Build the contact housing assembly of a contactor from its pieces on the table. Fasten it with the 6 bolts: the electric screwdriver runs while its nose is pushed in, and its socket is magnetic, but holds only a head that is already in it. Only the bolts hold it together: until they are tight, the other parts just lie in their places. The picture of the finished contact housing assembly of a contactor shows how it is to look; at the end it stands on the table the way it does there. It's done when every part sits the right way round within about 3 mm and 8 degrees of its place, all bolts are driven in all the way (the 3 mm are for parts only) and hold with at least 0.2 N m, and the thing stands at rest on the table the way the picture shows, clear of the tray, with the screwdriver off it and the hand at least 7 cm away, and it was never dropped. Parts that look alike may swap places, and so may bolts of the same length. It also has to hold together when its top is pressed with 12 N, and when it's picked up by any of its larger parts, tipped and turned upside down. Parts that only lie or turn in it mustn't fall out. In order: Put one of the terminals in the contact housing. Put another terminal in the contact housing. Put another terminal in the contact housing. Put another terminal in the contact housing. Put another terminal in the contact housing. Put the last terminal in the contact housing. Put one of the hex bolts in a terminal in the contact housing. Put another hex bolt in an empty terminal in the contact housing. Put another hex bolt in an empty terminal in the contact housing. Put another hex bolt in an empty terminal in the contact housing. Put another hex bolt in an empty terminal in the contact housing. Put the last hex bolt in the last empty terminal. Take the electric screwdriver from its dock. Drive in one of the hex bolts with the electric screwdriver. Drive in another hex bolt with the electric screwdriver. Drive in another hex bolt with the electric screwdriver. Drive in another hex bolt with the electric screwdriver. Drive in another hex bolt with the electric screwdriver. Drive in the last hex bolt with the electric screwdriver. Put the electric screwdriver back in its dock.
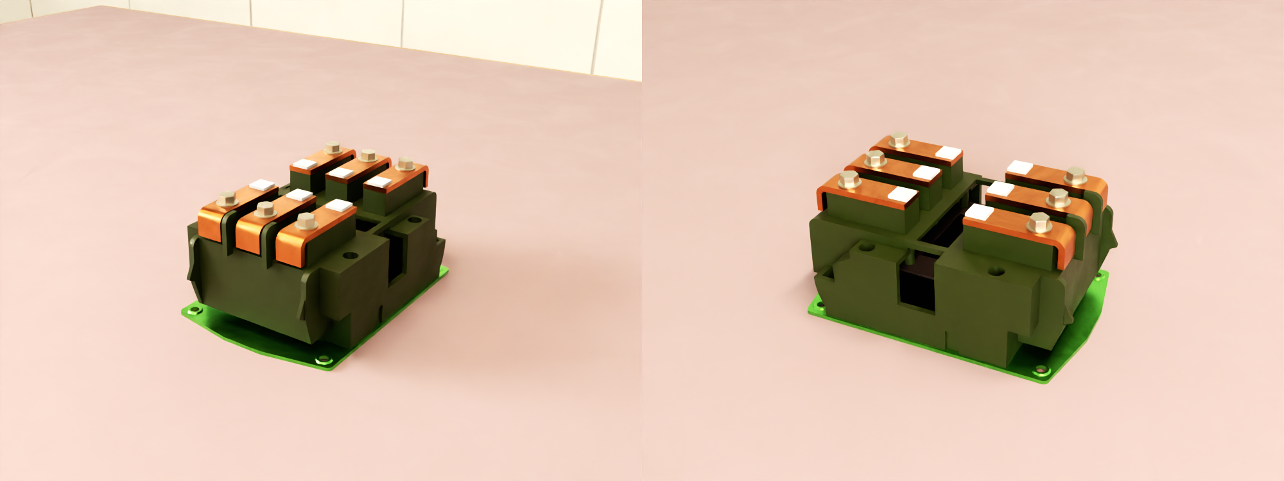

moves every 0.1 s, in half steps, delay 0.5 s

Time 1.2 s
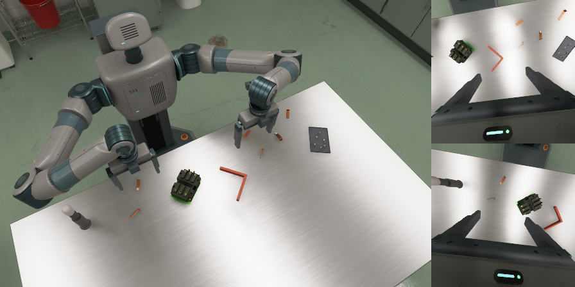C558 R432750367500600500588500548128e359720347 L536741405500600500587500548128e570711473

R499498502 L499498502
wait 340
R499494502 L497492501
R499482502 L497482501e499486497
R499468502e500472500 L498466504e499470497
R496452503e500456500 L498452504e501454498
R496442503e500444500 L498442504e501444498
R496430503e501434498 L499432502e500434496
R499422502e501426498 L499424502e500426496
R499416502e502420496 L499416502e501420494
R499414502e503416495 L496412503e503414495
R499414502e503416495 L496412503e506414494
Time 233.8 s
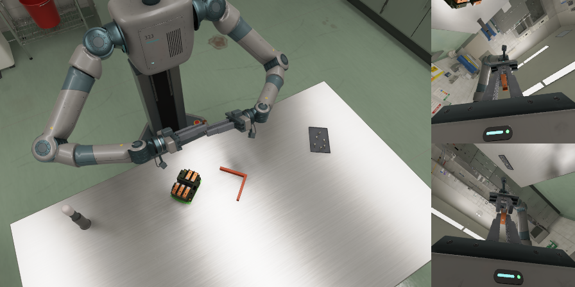C558 R490745423587509549453550573014e347744396 L490751419412488454545450426023e575766531

R470578475463504543500 L593536535480504457500
R460600465453504556500 L599546536474504447497
R452612458447504564500 L602552535472506439500
R446618452445504568500 L606556535471508436500
R443620450443504571500 L612556534470512434500
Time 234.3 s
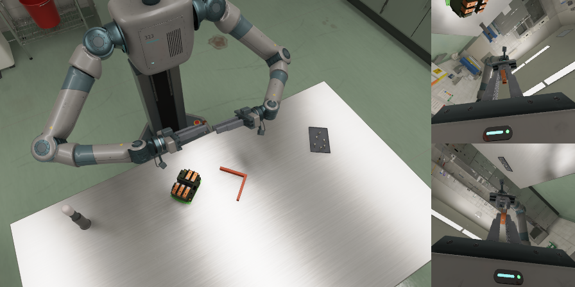C558 R489749422586516548451551571014e346739395 L503754424411493455541444428025e579761538

R442616448440504572500 L616556534470516434500
R440612447440504572500 L618558535470522434500
R440608447440504572500 L619560537473524433503
R447598455450502562500 L619560537476528435497
R461584467464502544500 L619558537478532436500
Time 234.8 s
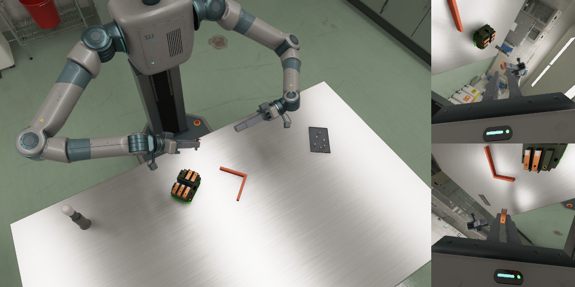C558 R479773413567568530429547553014e350717385 L527766432413524457506419442022e588749546

R476562482479500525500e558518493 L620556536480536437500
R487536495489500512500 L617554536482538438500
L617552536483542439500
L619552537486546442500
R499498502 L620556538489548444500
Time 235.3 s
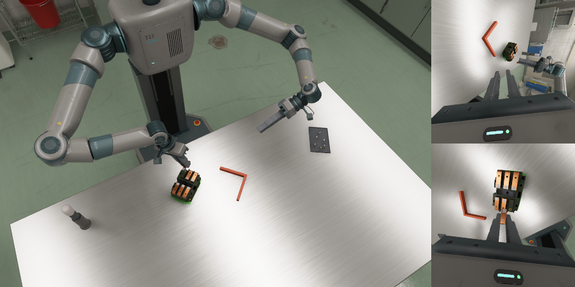C558 R467797403526596496412526540014e370716379 L554779440425556465455418464019e592739548

L620558538492550443500
L621558541496552445500
L623554542499554447500
L623552542503556449500
L619550540504558450500
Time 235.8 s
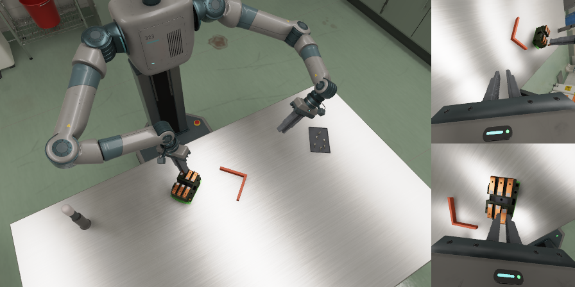C558 R466801402521597491411523538014e374718378 L581792448447582477417445495019e595734546

L619548537508558452500
L619548537512558454500
L605548530511550458500
L575552521509536471500
L542544511505522482500
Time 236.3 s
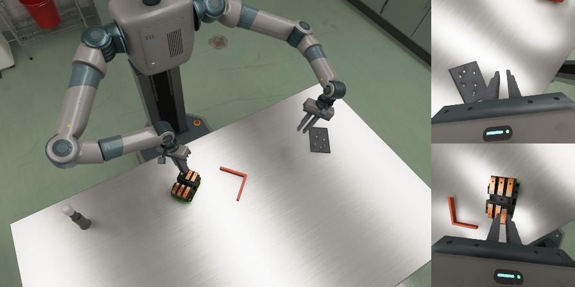C558 R466801402521597491411523538014e374718378 L608804457476597492408480533019e596732542

L518526505
hold
L497500501
hold
hold
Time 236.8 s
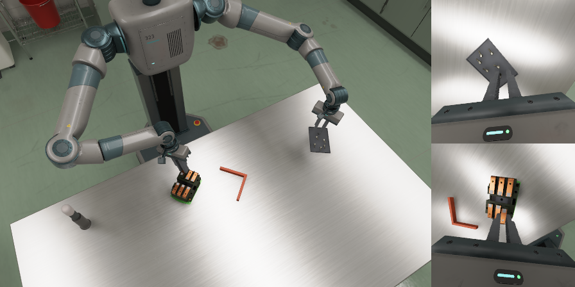C558 R466801402521597491411523538014e374718378 L629815463500600503422498562019e595733538

hold
hold
hold
hold
hold
hold
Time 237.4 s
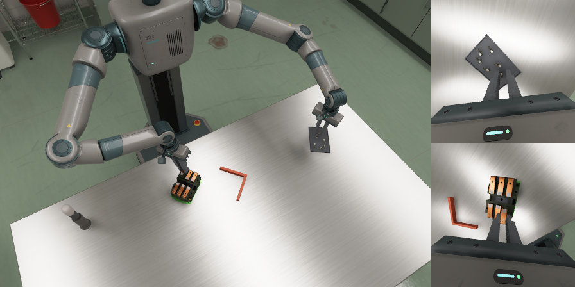C558 R466801402521597491411523538014e374718378 L630817463502600503422500563019e595733538

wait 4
R497500501
R496506503501500498500
R495510502
R495512502503500499500
R495512502
R496512503
R497512501501502498500
R497510501
R498508499
R498506499
R498504499
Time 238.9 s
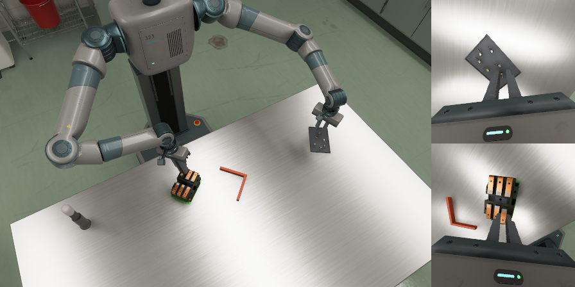C558 R466804402521597492411523539014e373719379 L630817463502600503422500563019e595733538

R498504499
hold
hold
hold
hold
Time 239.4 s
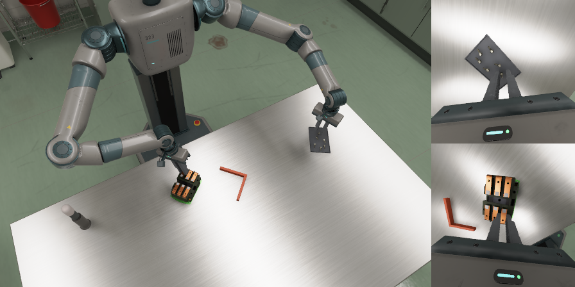C558 R466806402522597492411523540014e373721379 L630817463502600503422500563019e595733538

hold
hold
Re473610542
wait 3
R498500499498500499500
hold
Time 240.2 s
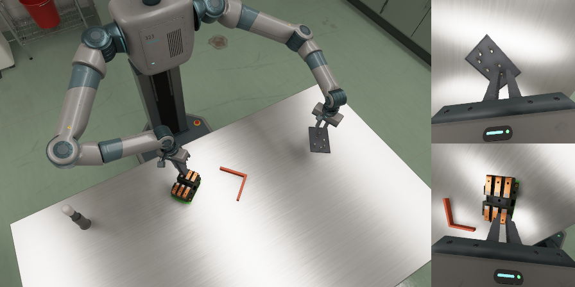C558 R466807402522597492411523540014e372724380 L630817463502600503422500563019e595733538

hold
hold
hold
hold
hold
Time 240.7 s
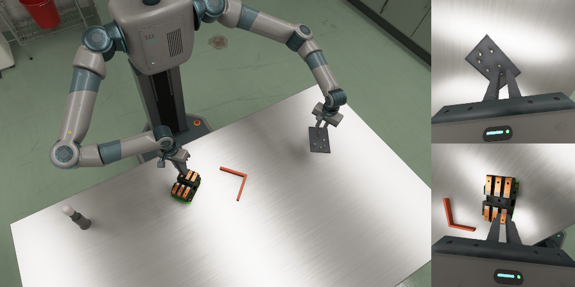C558 R466807402522597492411523539014e369735385 L630817463502600503422500563019e595733538

R499500502500500500514
R499498502500500500505
hold
hold
hold
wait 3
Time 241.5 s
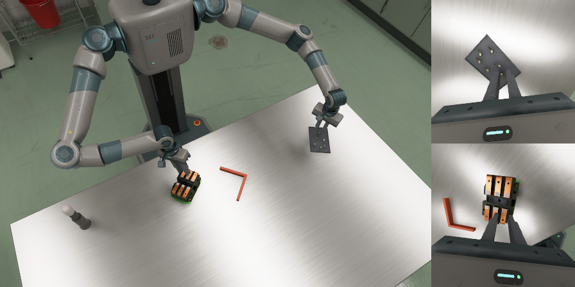C558 R466807402522597492411523539019e370735384 L630817463502600503422500563019e595733538

hold
hold
Re494532515
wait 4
R497498501
hold
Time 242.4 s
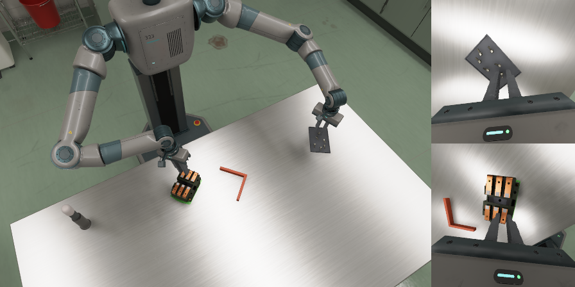C558 R466807402522597492411523539019e369738386 L630817463502600503422500563019e595733538

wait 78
L498498499
L499502497498502499500
L499508493498504499500
L499512493
L498512495
L499510497500502500500
L500508500
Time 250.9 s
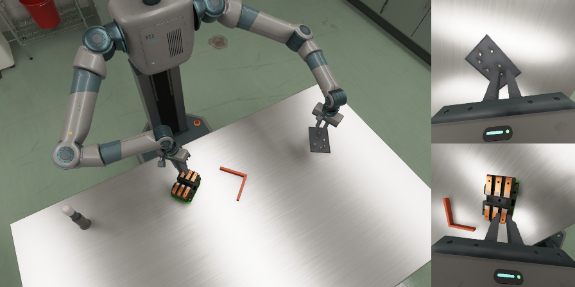C558 R466806402522597492411523539019e369739386 L630817463502600503423500563019e595733538

L499508502
L497506501
L497504501
L497502501
hold
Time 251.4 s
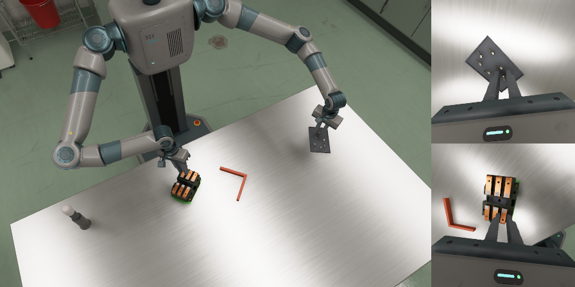C558 R466807402522597492411523539019e369739386 L630820461502600503424500565019e594734536

L497498501498500499481
hold
hold
hold
hold
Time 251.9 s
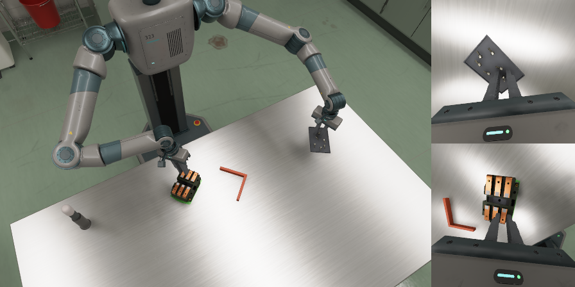C558 R466807402522597492411523539019e369739386 L630822462502600503424500565019e594735536

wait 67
R497486501 L497486501
R496470500500500500505 L497468501
R484452496500498500500 L489450496501502503500
R467442489500496500500 L474440488500502504500
R440442472501494503500 L445444475499506511500
R415446456502492505504e420438500 L415454463497510519500
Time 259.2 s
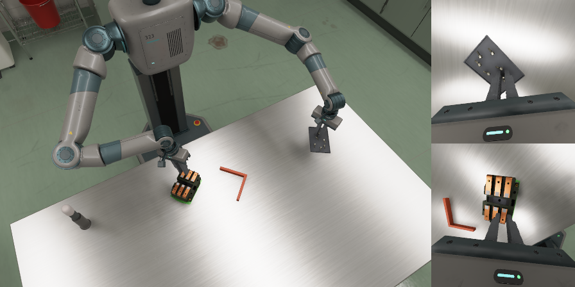C558 R466806402522597492411523539019e369739386 L630821461502600502424501565011e594735536

R397454446501490507500 L393466453496514523500e499500477
R392456443501488507503 L379472450495514527500
R391460445502488508500 L377472446495514527500
R391460445502488508503 L378472445495514527500
R388462446502488508500 L379474443495514527500
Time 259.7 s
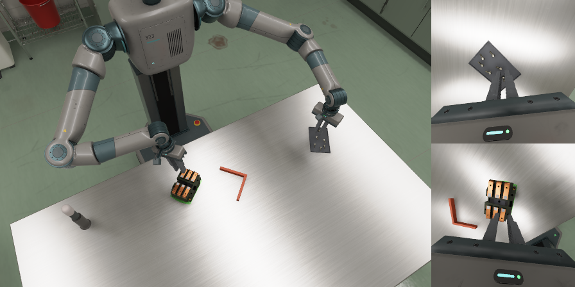C558 R459796399521597493410522537028e360730385 L625811459499600501425498567011e596731537

R388460446501488507504 L379478446492514527500
R388462446501490507500e421448541 L378478447492512527500
R390462447501490507503 L377476449490512526500
R391462445501488507500 L377474449490512526500
R389462444501488507503 L379476450490514526500
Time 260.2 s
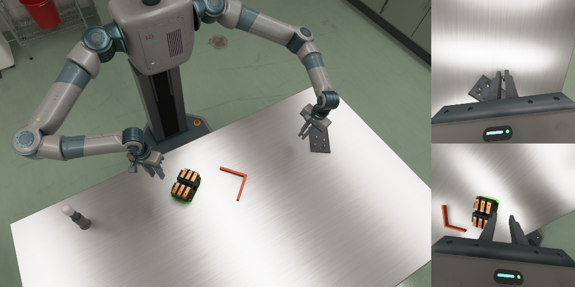C558 R436787386516599496406517529034e338717391 L599805447480598499435488575011e595733530

R389460444501488507500 L380474448490514526500
R389460444502490508504 L380472448490514526500
R391460445502488508500 L380476448488512526500
R392460448501488507503 L380480448488512526500
R392460448500488509500 L380486448488510526500
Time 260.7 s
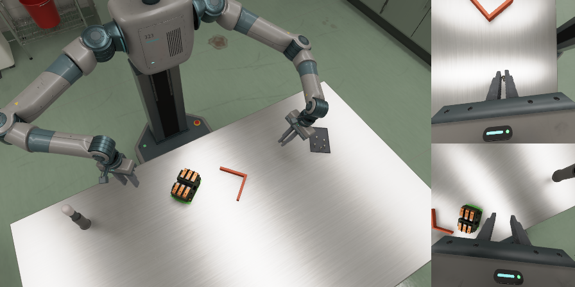C558 R412779374512599498403512520044e321707401 L572801435461592495445481582011e591738522

R391460450500490509503 L379486446487510527500
R391460450500490509500 L379490446486510526500
R393462450501490507500 L379494446486510526500
R409476455501490507500 L378496447484510525500
R431494464499492506500 L381498451486508526500
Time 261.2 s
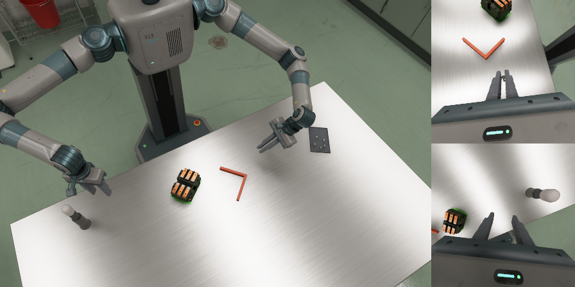C558 R387770361507600500401507512051e311701409 L545796423443582494458478588011e585745511

R459506480 L383498452485508524500
R481504492498498504505 L384498450485508524500
R496500500 L382498449484508525500
L382494449484508525500
R503498504500500500497 L384492450484506525500
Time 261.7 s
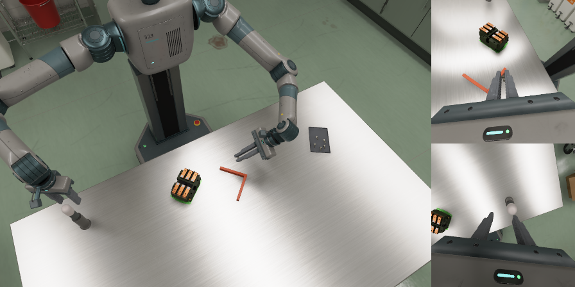C558 R365763349502600501400502504054e307699414 L518795410428568491470480593011e574754500

L384492450482506524500
L385494448482504524500e414540449
L385492444482504524500
L385492444483504523500
L385492448483504523500
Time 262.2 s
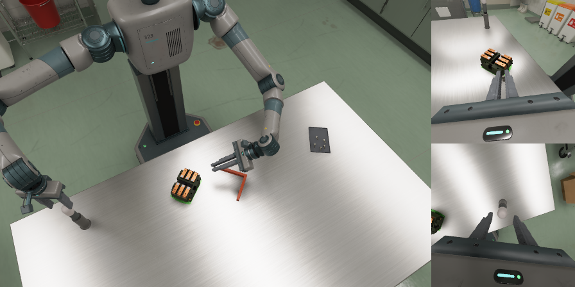C558 R361764347500600501400500502058e307699414 L492794399415552490480486597011e560763489

L404508459487504520500
R501496503 L433526473491502513500
L466528486493500508500
L487516495
L497504501
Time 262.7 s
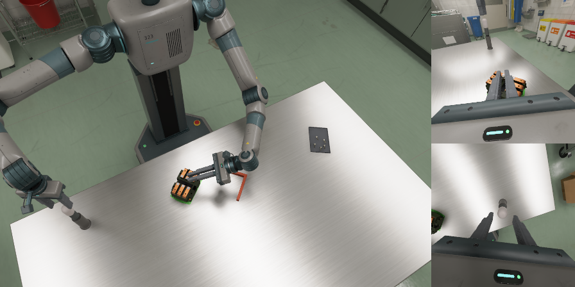C558 R361765347500600501400500502056e307699414 L466793386407534488486495599011e540770477

hold
hold
hold
hold
hold
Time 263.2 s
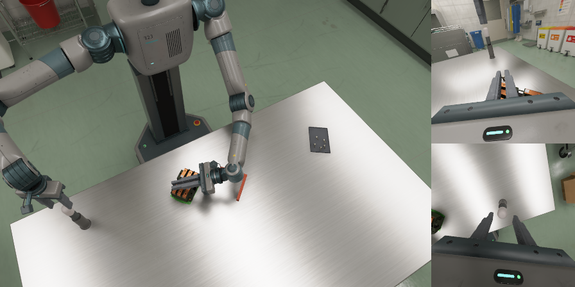C558 R361764347500600501400500502056e307699414 L455797381404525488488500599011e530772473

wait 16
L501498503
L502502501502500501500
L503504499504500500500
L504504497
hold
L502500501
L501500503
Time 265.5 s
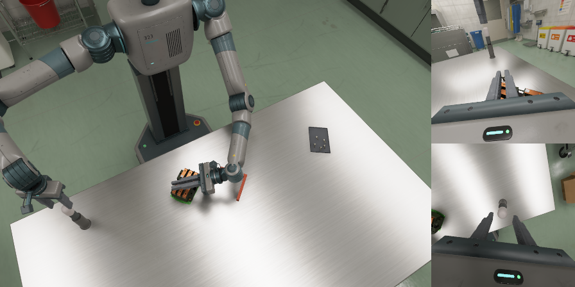C558 R361764347500600501400500502056e307699414 L455798381404525488488500599011e530772473

L501502503
hold
hold
hold
L500500504
